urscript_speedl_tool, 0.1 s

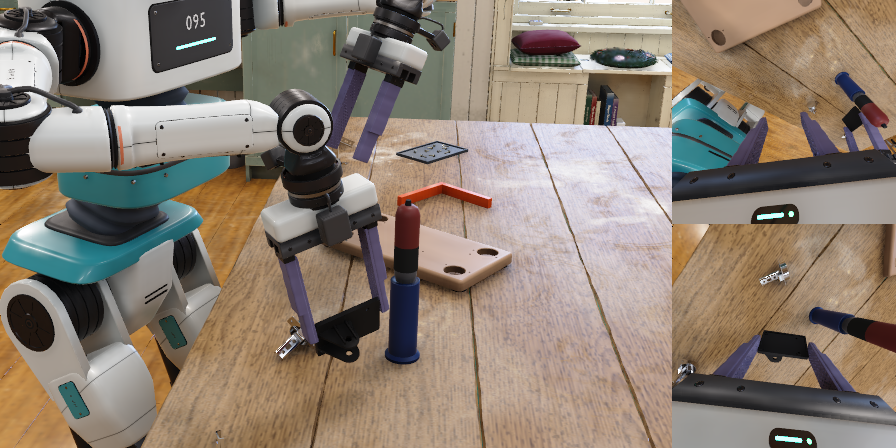R 16 509 993, 21 97 11, 88 -23 41, 87. L 20 379 1282, -36 91 -21, 60 5 -80, 62. Base. Camera 619, 0 36 93, 100 -1 0

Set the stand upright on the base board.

speedl(in_tool([0.200, 0.058, -0.044, -0.59, -0.07, -1.38]), a=5) # right
rq_move(101) # right
speedl(in_tool([0.063, 0.111, 0.009, 0.20, -0.54, -1.56]), a=5) # left
rq_move(132) # left
set_base([0.000, 0.000, 0.00])
